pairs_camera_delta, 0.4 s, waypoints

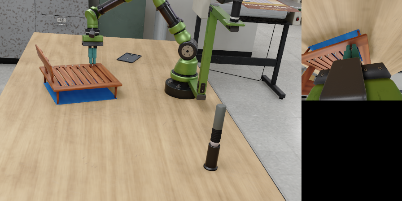R -279 -189 1991, -3 98 21, 95 -3 30, 6. Camera 748, 10 -91 -40

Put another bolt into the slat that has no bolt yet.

position x=-1 y=+2 z=+3 grip=-6
